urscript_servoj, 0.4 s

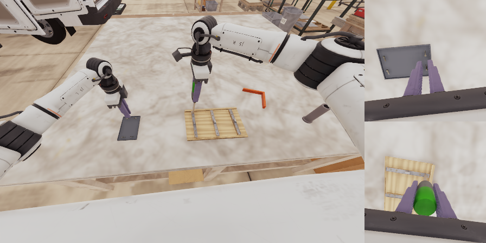R joints 88 21 -89 71 -91 89 -39, 556 -112 154, 1 2 -100, 100 -2 1, 37. L joints 61 29 -59 68 -119 94 -58, 566 237 51, 0 -1 -100, 100 2 0, 14. Torso joints 358. Base. Camera 141 -8 556, 56 -6 -82, -11 -99 0
servoj([1.5397, 0.3693, -1.5508, 1.2447, -1.5954, 1.5502, -0.6736]) # right
rq_move(181) # right
servoj([1.0694, 0.5117, -1.0360, 1.1887, -2.0683, 1.6390, -1.0071]) # left
rq_move(228) # left
set_torso([0.358])
set_base([0.000, 0.000, 0.0000])

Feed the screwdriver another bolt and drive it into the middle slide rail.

servoj([1.5325, 0.3649, -1.5544, 1.2370, -1.5954, 1.5484, -0.6758]) # right
rq_move(201) # right
servoj([1.0702, 0.5102, -1.0362, 1.1855, -2.0681, 1.6391, -1.0086]) # left
set_base([0.000, 0.000, 0.0001])
